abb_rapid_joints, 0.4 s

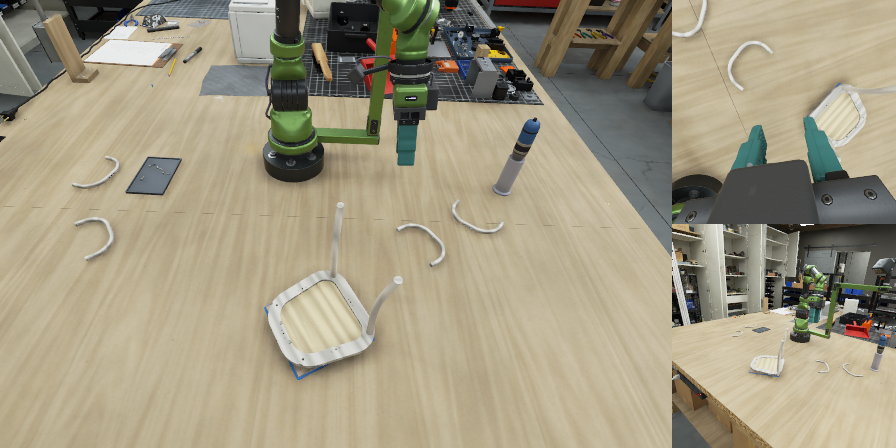R joints -7 -1 35 106 -25 73 -62, 295 239 265, 24 8 -97, 97 -9 23, 44. Camera 835 110 656, -68 1 -73, -2 100 3
MoveAbsJ [-6.6,-1.5,34.8,105.7,-25.4,73.0,-62.0], vmax, fine, tool0;
g_MoveTo 43.9;

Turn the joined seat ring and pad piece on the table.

MoveAbsJ [-0.8,-0.8,28.4,105.4,-31.2,74.4,-64.3], vmax, fine, tool0;
